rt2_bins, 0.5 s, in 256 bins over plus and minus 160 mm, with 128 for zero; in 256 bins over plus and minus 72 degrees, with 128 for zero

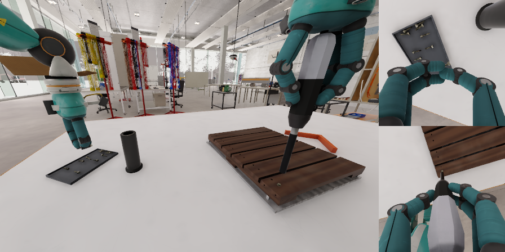R 386 -203 223, 0 -3 -100, 0 -100 3, 18, tips 0 -17 144, 12 19 146, -12 18 146. L 522 257 72, 0 0 -100, -71 -70 0, 0, tips 0 4 129, 12 -4 130, -12 -2 130. Base. Head -4 20. Camera 196 -7 246, 94 -7 -34, -8 -100 0

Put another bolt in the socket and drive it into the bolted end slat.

0 128 128 128 129 128 128 247 128 128 128 128 128 128 128 128 128 107 86 194 124 128 129 255 128 128 128 128 128 128 128 128 128 128 128 128 128 128
